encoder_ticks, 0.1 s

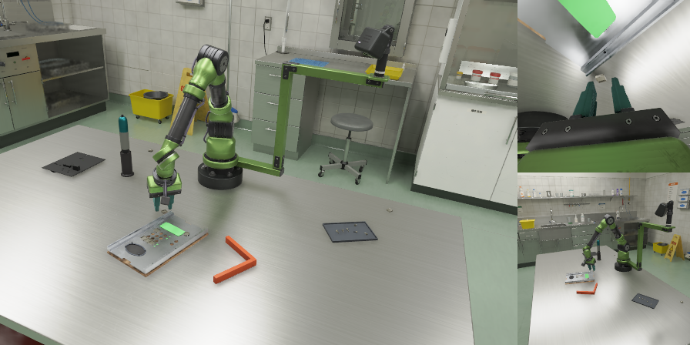R joints -20 28 -22 121 -22 56 124, 299 -50 31, -25 -26 -93, 72 -70 0, 30. Camera 1200 601 703, -84 -31 -44, -38 92 7
1820,2371,1801,3422,1799,2680,3460,30

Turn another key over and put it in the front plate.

1864,2364,1782,3417,1917,2674,3546,30
